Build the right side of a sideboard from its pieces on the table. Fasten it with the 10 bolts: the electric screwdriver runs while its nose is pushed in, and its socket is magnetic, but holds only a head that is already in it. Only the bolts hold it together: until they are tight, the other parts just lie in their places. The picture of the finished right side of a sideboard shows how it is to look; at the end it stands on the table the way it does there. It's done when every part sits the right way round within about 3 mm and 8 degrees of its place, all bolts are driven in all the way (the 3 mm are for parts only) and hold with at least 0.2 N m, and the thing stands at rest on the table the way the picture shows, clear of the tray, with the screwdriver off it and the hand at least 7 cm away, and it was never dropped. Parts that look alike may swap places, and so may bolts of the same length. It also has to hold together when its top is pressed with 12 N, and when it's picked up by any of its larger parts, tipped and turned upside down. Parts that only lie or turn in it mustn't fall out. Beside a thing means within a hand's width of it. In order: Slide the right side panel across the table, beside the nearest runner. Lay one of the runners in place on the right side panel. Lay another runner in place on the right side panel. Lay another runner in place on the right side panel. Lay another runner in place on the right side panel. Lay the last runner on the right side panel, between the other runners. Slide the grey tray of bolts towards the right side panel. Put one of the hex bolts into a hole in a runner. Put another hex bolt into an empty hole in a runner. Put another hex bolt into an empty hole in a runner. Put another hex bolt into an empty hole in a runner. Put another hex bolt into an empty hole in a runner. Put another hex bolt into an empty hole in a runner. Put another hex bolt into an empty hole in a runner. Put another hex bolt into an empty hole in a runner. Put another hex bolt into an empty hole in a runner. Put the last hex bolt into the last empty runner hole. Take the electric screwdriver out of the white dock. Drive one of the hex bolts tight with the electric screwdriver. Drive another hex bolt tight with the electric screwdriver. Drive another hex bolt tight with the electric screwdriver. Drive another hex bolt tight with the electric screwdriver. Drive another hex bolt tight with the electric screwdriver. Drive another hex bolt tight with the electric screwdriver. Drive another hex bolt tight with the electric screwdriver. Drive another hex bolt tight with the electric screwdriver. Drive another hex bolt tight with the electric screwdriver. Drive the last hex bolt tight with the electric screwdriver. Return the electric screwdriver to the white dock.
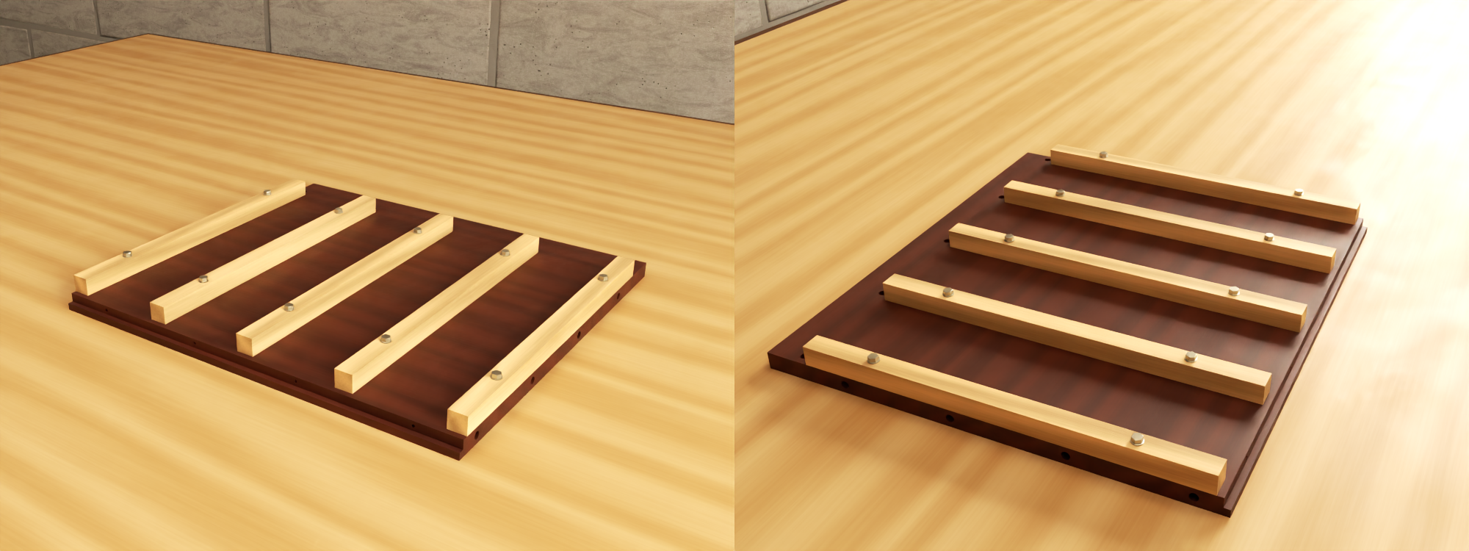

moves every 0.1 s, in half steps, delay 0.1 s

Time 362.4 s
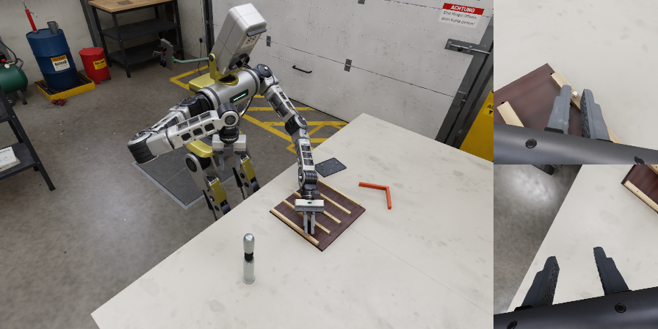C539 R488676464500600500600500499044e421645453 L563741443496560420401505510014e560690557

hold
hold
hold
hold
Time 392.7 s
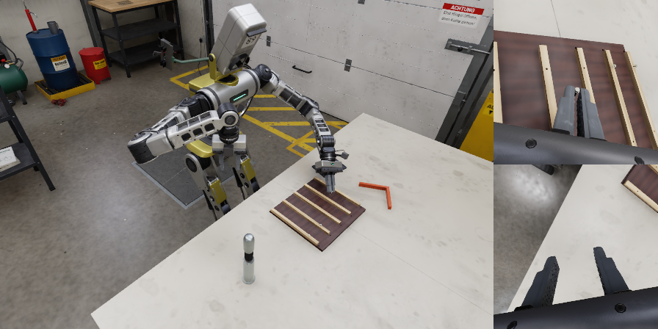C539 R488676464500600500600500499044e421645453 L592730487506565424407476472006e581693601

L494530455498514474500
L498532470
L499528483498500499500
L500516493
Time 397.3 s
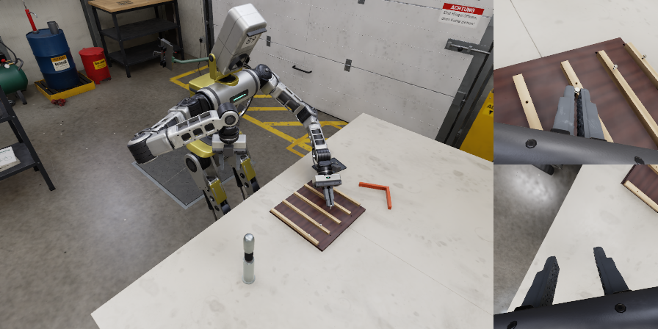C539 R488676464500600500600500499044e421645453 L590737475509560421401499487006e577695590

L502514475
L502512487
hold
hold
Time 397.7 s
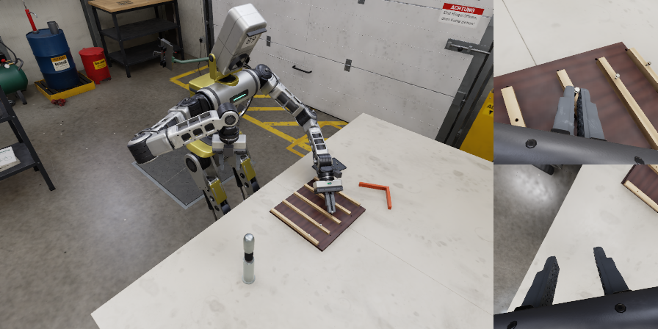C539 R488676464500600500600500499044e421645453 L590740469509560421401499487006e575695583

hold
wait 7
L498500499
L498502499
L498504499
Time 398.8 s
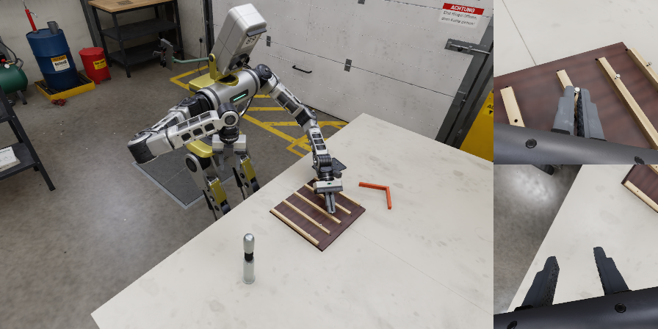C539 R488676464500600500600500499044e421645453 L590740469509560421401499487006e575695583

hold
L498502499
L500504500
L500504500
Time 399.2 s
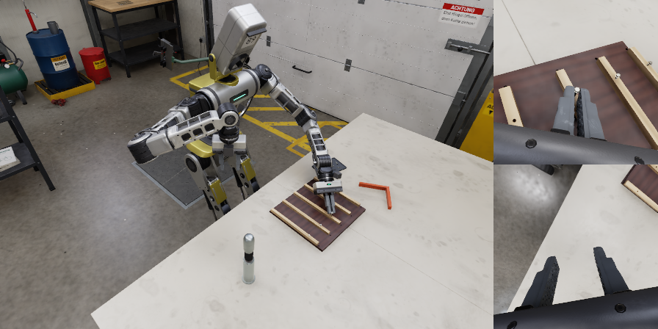C539 R488676464500600500600500499044e421645453 L590740469509560421401499487006e575695583

L500504500
L500506500
hold
L499506502
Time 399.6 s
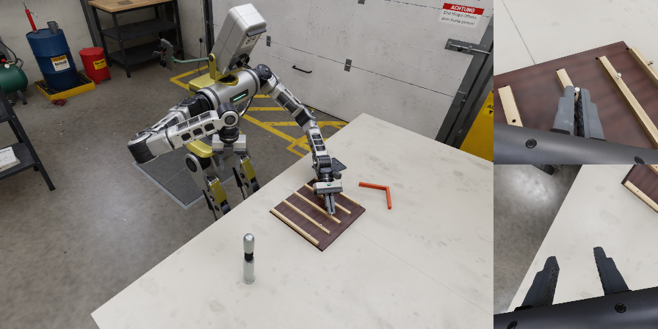C539 R488676464500600500600500499044e421645453 L590741469509560421401499487006e575696583

hold
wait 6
L499500502500500500515
L499500502500500500508
hold
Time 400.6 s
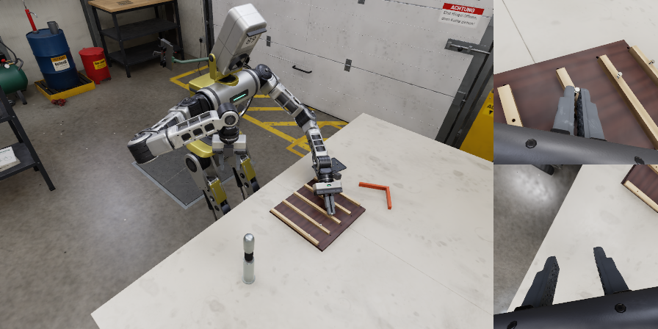C539 R488676464500600500600500499044e421645453 L590742469510560421401499487008e575696583

hold
hold
L500498500
L500496500
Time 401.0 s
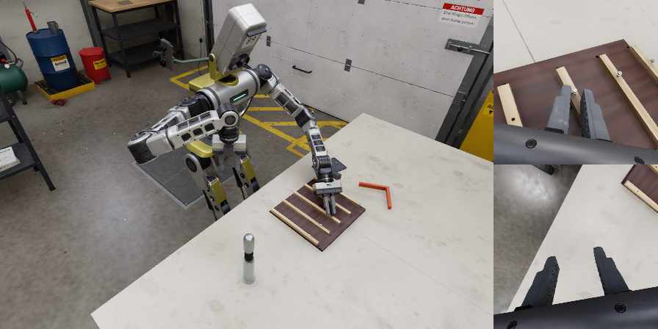C539 R488676464500600500600500499044e421645453 L590742469510560421401499487014e575696583

hold
hold
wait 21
L501490503
L501474506
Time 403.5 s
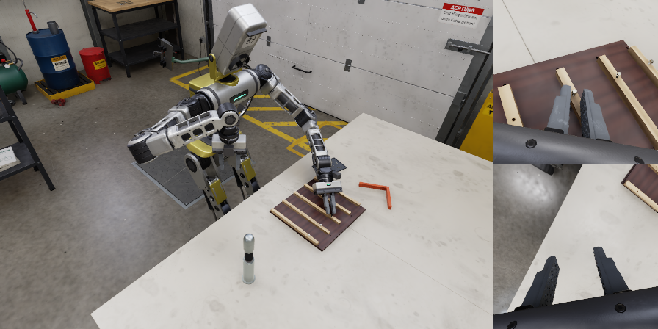C539 R488676464500600500600500499044e421645453 L590741469510560421401499487014e575696583

L504460519504498508503
L505452539510494521500
L509460563519488537495
L510482586528482552500
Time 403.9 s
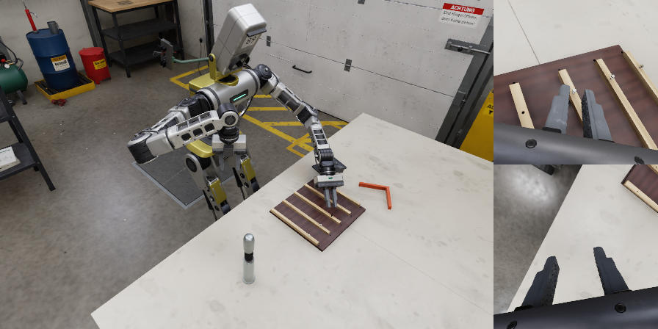C539 R488676464500600500600500499044e421645453 L591732475506565424402489483016e580692590

L510498600537476560500
L510502608541470561500
L510500608545468556500
L512502609547468552500
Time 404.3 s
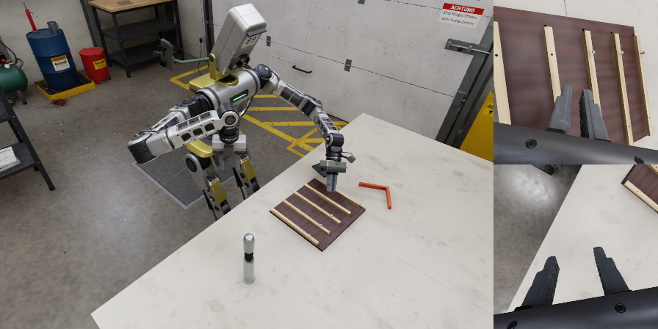C539 R488676464500600500600500499044e421645453 L593731495490580440417460461012e584688598

L514502610551464550500
L514502610554462545500
L515500608557462540500
L515500608561462535500
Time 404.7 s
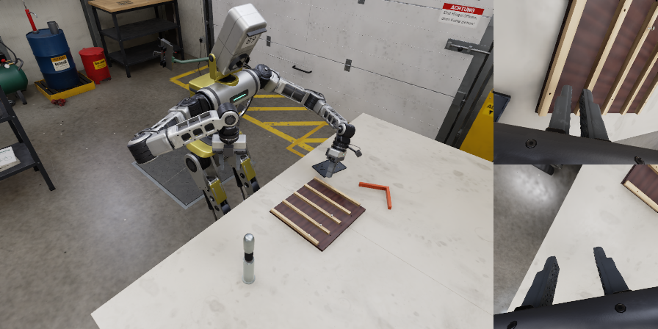C539 R488676464500600500600500499044e421645453 L596731521468590469453457423012e587682606

L514502605562462529500
L510508600564462526500
L510522583554468519500
L507540558534482510500
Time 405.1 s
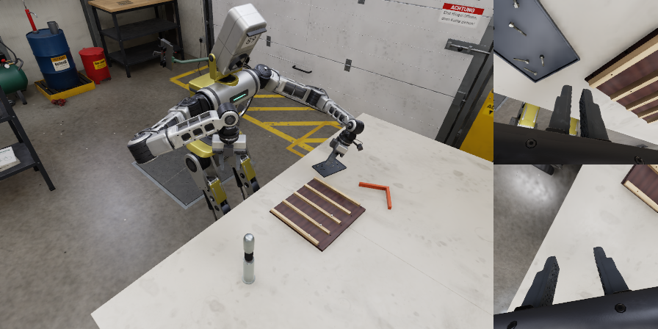C539 R488676464500600500600500499044e421645453 L598731541455589496482486403012e589679607

L504550534517492504500
L500546514
L499530502
L500514500
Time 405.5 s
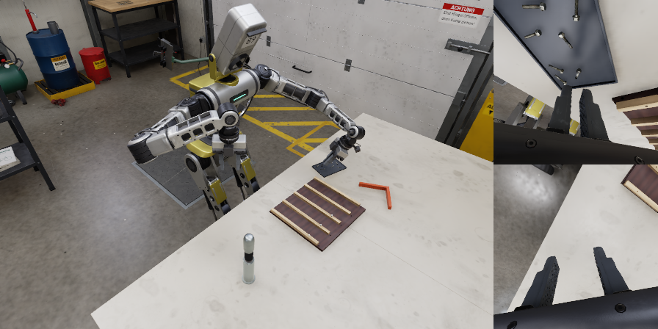C539 R488676464500600500600500499044e421645453 L599740549450587506491501400012e588682607

hold
hold
hold
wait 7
L497504501500502500500
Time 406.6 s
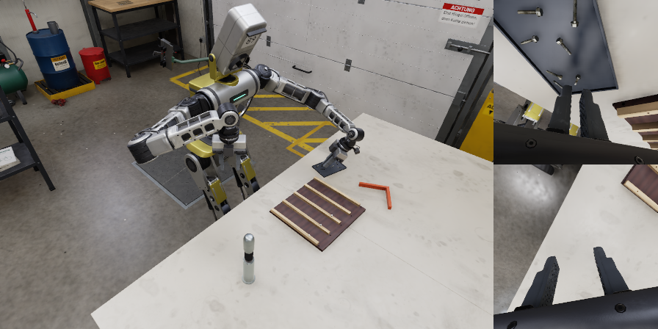C539 R488676464500600500600500499044e421645453 L599742549451587506491501400012e587682606

L496512499500508500500
L496518499502510501500
L497520501
L499516502500502500500
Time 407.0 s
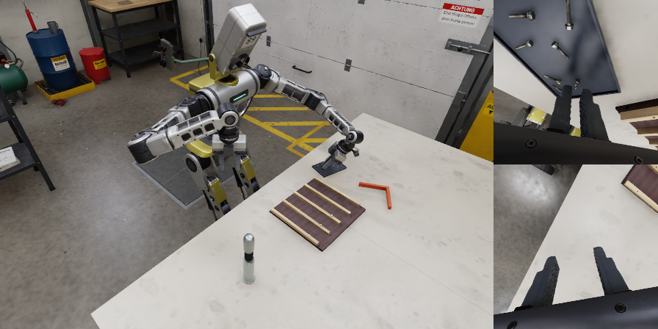C539 R488676464500600500600500499044e421645453 L598745550451587509486502401012e587683604

L499512502
L500508500
L500508500
L500506500
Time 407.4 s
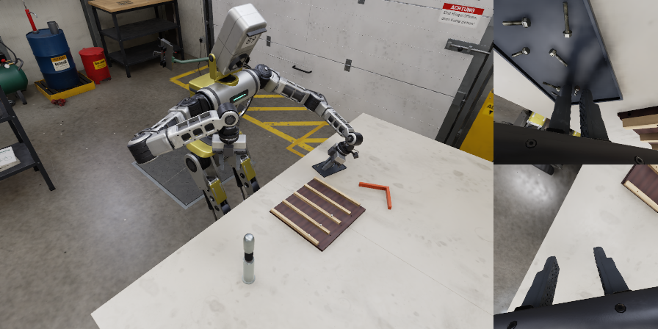C539 R488676464500600500600500499044e421645453 L598748550451587509486502401012e587684604

hold
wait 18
L500502500500500500488
hold
hold
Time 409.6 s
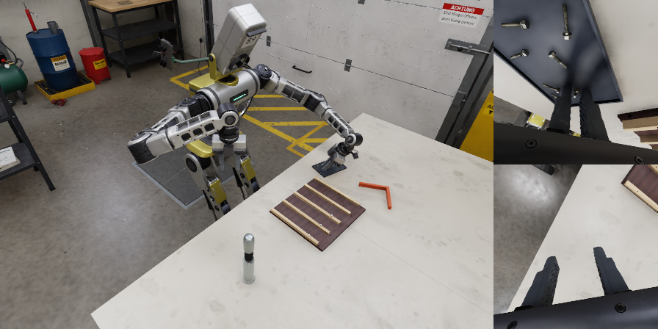C539 R488676464500600500600500499044e421645453 L598748550451587509486502401006e586684604

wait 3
L500496500
L498480499
L496460495497500501500
L487440487492506502500
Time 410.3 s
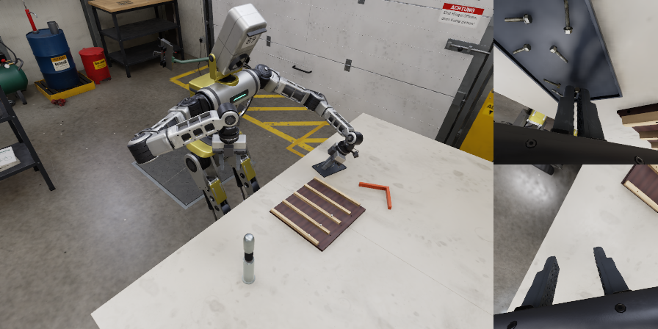C539 R488676464500600500600500499044e421645453 L597745549451587509486502401006e587684604

L475434472482516502500
L456452447460534502500
L441474430441550502500
L435488424435554500500
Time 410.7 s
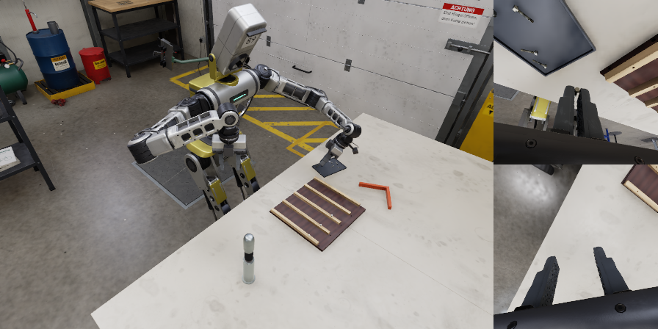C539 R488676464500600500600500499044e421645453 L590734541451587498468480408006e588681607

L435492421434552495500
L435494421435552490500
L436492419435552486500
L433492420436550481500
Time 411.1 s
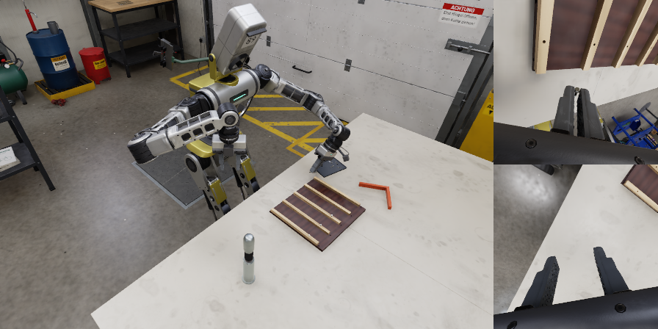C539 R488676464500600500600500499044e421645453 L576732523450583476434446448006e586686606

L432494422436548477500
L432496422437546473500
L433494420436544470500
L435494421437542465500
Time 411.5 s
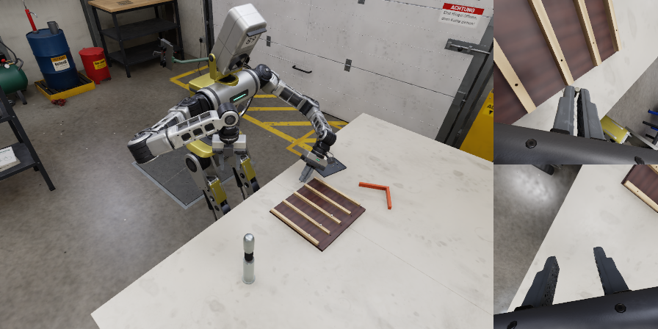C539 R488676464500600500600500499044e421645453 L562731505453576456414449503006e582692602

L436494422437540461500
L438498423438540456500
L442504428444534458500
L453520440462522470500
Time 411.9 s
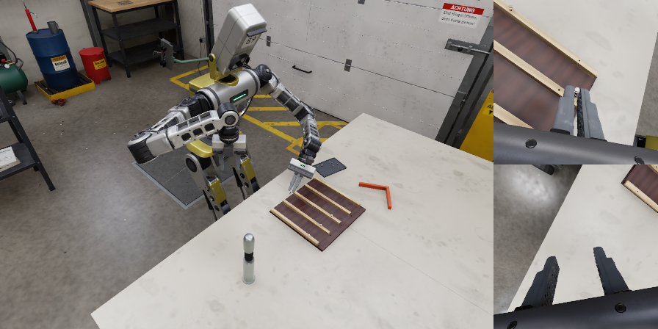C539 R488676464500600500600500499044e421645453 L548730488458565437412488547006e576699596

L468532455482510483500
L483536472493504493500
L490530486
L496516495
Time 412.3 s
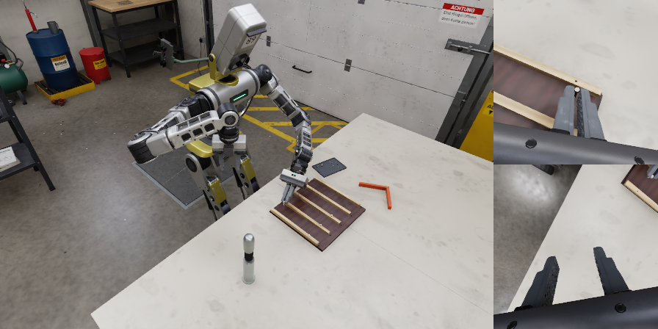C539 R488676464500600500600500499044e421645453 L542736479459560431416505554006e571703589

hold
hold
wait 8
L498500496
L493502488
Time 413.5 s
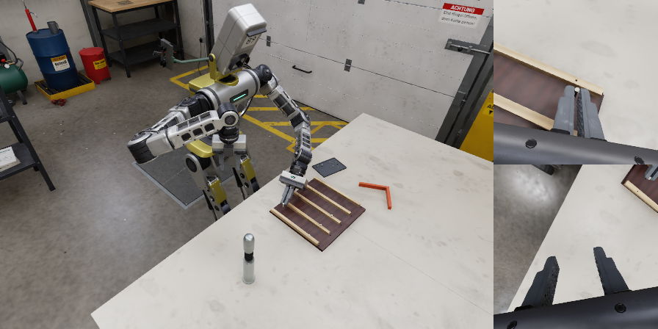C539 R488676464500600500600500499044e421645453 L541737479459560431416505554006e570704589

L487502480
L481504471
L479508470
L485514478
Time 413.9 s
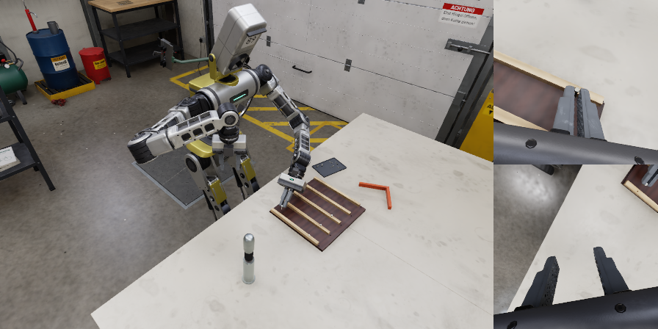C539 R488676464500600500600500499044e421645453 L539738475459560431416505554006e568704584

L495514489
L498508496
hold
hold
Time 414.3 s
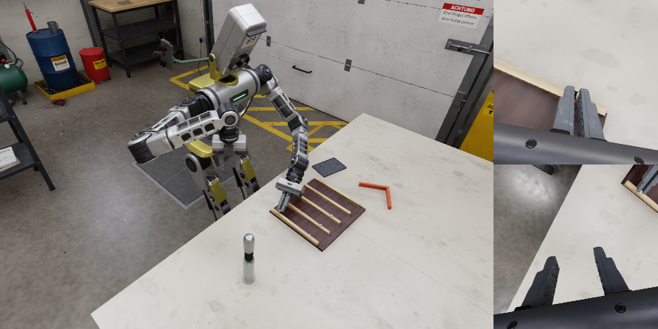C539 R488676464500600500600500499044e421645453 L537740471459560431416505554006e566704581

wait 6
L502502501
L501502503
L501504503
L499504502
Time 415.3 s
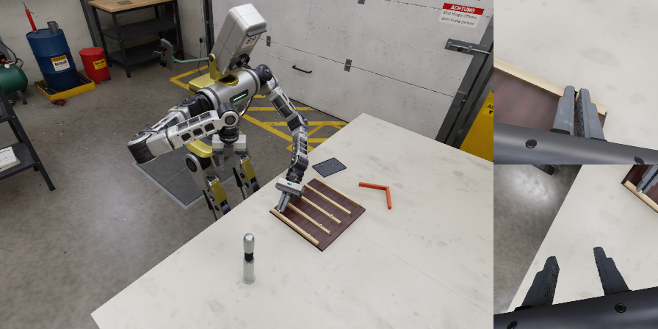C539 R488676464500600500600500499044e421645453 L537741472459560431416505554006e566704581

L500504500
hold
L498502499
L498502499
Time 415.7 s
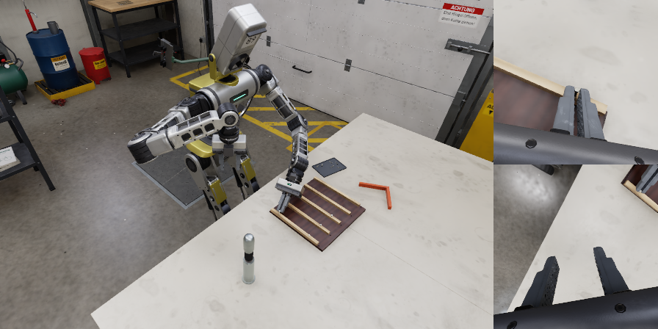C539 R488676464500600500600500499044e421645453 L537741472459560431416505554006e566705582

L498504499
L500504500
hold
hold
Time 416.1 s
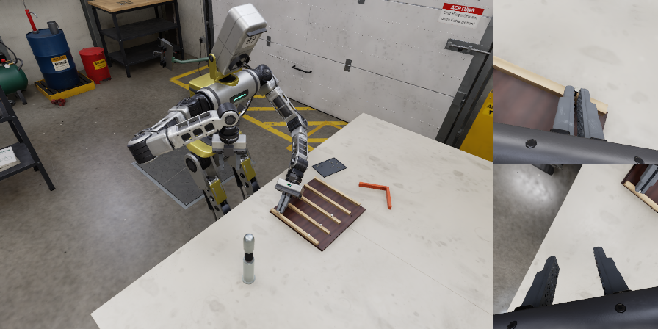C539 R488676464500600500600500499044e421645453 L537742472459560431416505554006e566705581

hold
hold
hold
hold
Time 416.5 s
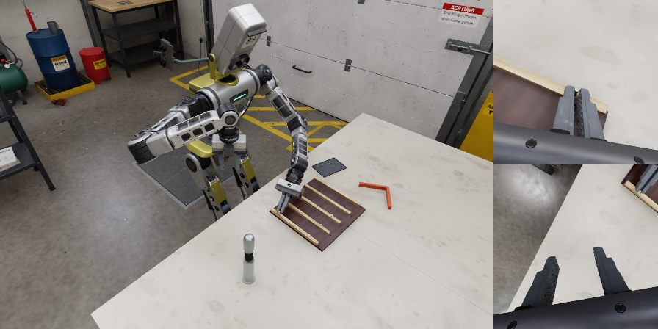C539 R488676464500600500600500499044e421645453 L537742472459560431416505554006e566705581

hold
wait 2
L498500499500500500515
L498500499500500500508
hold
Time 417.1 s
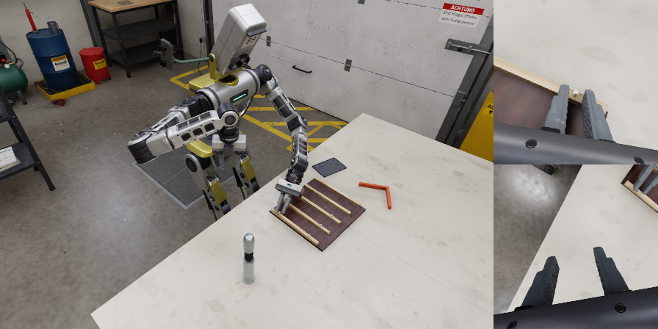C539 R488676464500600500600500499044e421645453 L537742472459560431416505554021e566705581

hold
L502496501
hold
hold
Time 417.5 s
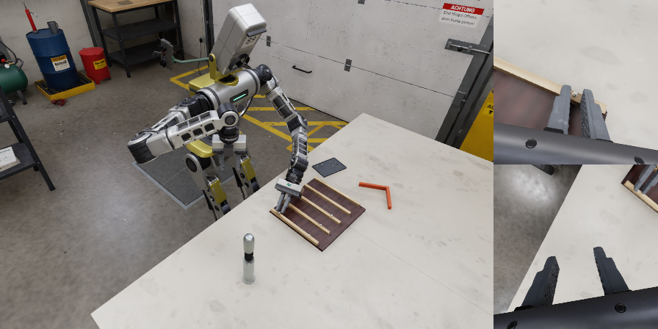C539 R488676464500600500600500499044e421645453 L537741472459560431416505554014e566705581

hold
hold
hold
hold
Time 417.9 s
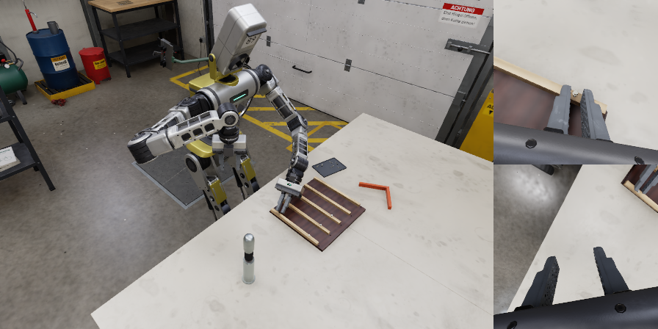C539 R488676464500600500600500499044e421645453 L537741472459560431416505554014e566705581

hold
hold
hold
hold
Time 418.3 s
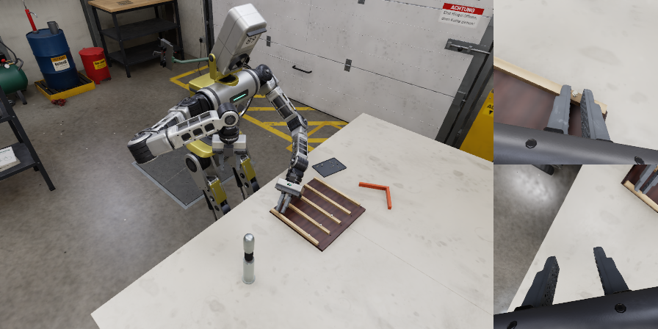C539 R488676464500600500600500499044e421645453 L537741472459560431416505554014e566705581

hold
hold
hold
hold
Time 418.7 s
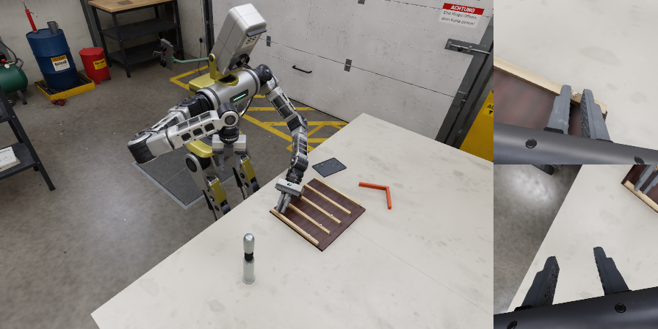C539 R488676464500600500600500499044e421645453 L537741472459560431416505554014e566705581

hold
hold
hold
hold
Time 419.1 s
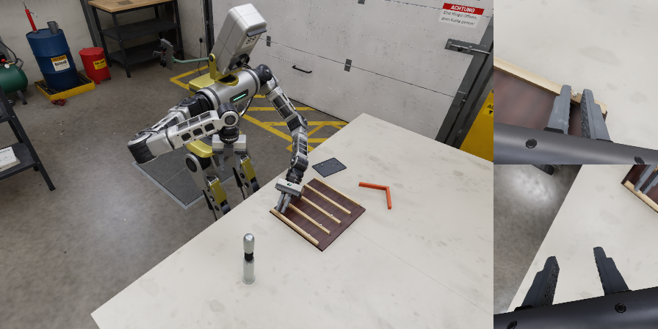C539 R488676464500600500600500499044e421645453 L537741472459560431416505554014e566705581

hold
hold
hold
hold
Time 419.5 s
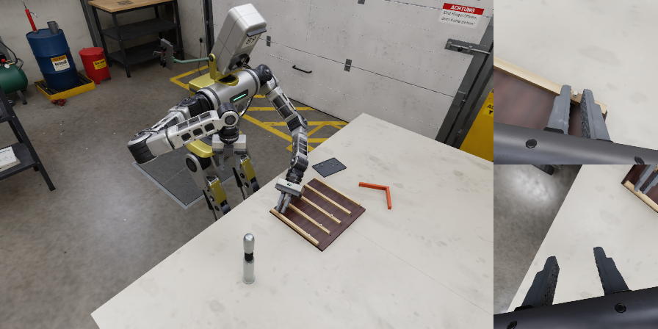C539 R488676464500600500600500499044e421645453 L537741472459560431416505554014e566705581

hold
hold
hold
hold
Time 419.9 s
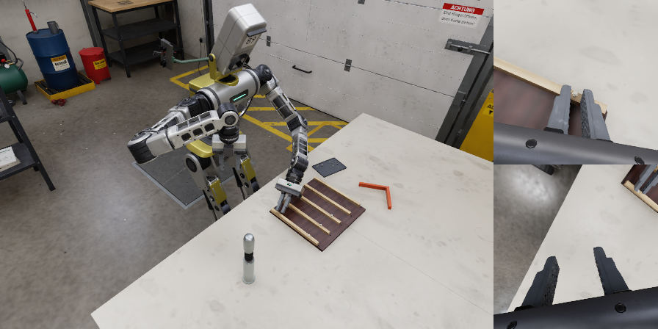C539 R488676464500600500600500499044e421645453 L537741472459560431416505554014e566705581

hold
hold
hold
hold
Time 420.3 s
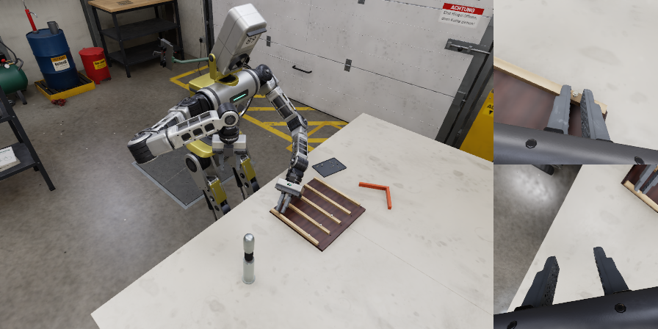C539 R488676464500600500600500499044e421645453 L537741472459560431416505554014e566705581

hold
hold
hold
hold
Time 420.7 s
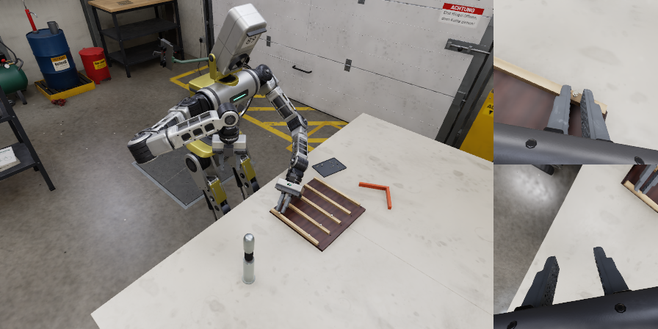C539 R488676464500600500600500499044e421645453 L537741472459560431416505554014e566705581

hold
hold
hold
hold
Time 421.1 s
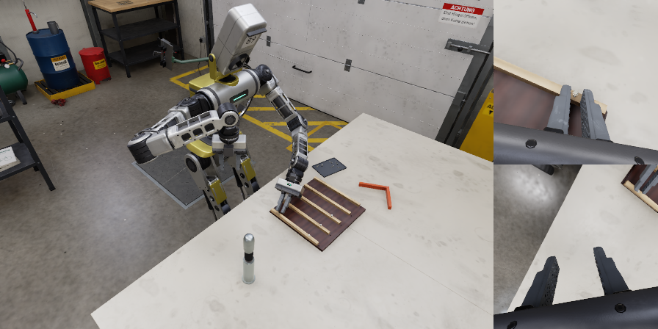C539 R488676464500600500600500499044e421645453 L537741472459560431416505554014e566705581

hold
hold
hold
hold
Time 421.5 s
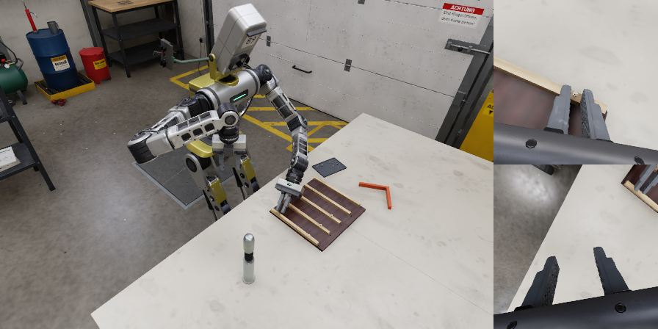C539 R488676464500600500600500499044e421645453 L537741472459560431416505554014e566705581

hold
hold
hold
hold
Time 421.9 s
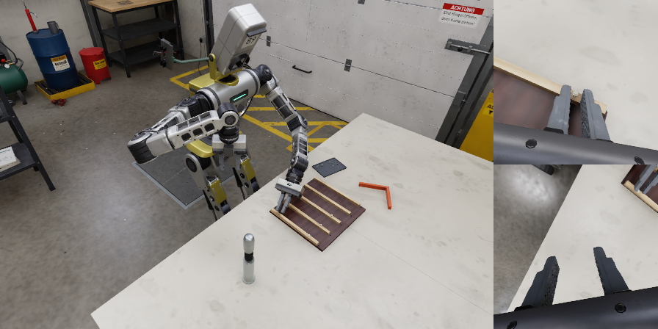C539 R488676464500600500600500499044e421645453 L537741472459560431416505554014e566705581

hold
hold
hold
hold
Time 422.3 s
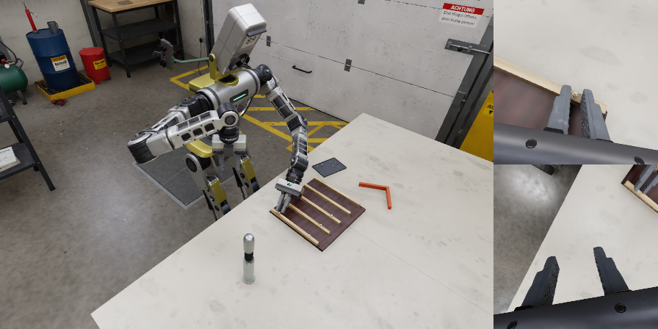C539 R488676464500600500600500499044e421645453 L537741472459560431416505554014e566705581

hold
hold
hold
hold
